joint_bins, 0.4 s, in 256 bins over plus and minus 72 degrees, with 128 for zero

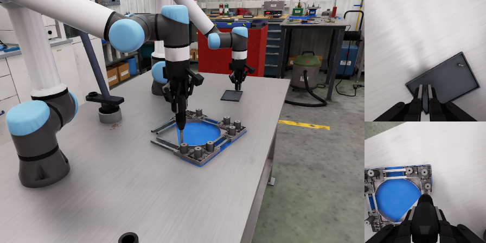R joints 19 -3 117 114 89 39, 429 -149 948, -1 1 -100, -34 -94 -1, 34. L joints -29 5 134 139 90 -55, 469 497 810, 1 0 -100, -44 -90 -1, 8. Camera 791 -895 1283, -39 81 -43, 91 41 -4

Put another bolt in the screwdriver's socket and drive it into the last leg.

129 128 128 128 129 172 73 128 128 128 128 128 128 26
